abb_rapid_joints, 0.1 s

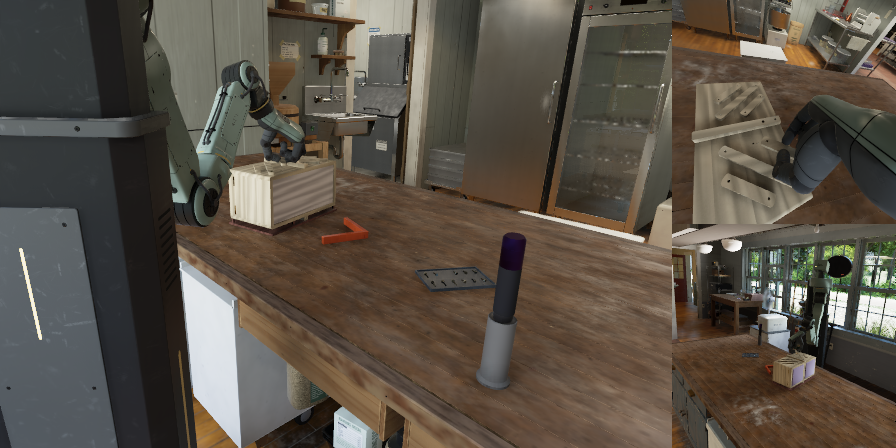R joints 16 20 119 -22 -107 56, 599 -205 184, 29 13 -95, 20 -98 -8, 2, tips 22 40 129, 24 69 131, 8 53 80, -13 50 71. Torso joints 587. Base. Camera -622 -312 425, 95 -3 -32, -3 -100 2
MoveAbsJ [16.3,19.7,119.3,-22.0,-107.2,56.3], vmax, fine, tool0;
g_MoveTo 1.9;
Set_thumb [21.9,40.0,128.8];
Set_index [24.3,69.3,130.8];
Set_middle [8.4,52.7,80.0];
Set_ring [-13.3,50.0,70.8];
Set_torso [587.2];
Set_base [0.0,0.0,0.0];

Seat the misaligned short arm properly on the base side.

MoveAbsJ [15.4,20.4,116.3,-22.3,-105.2,57.9], vmax, fine, tool0;
g_MoveTo 0.0;
Set_thumb [22.9,43.1,127.4];
Set_index [25.2,67.1,129.4];
Set_middle [8.4,52.7,79.9];
Set_ring [-13.2,49.8,71.1];
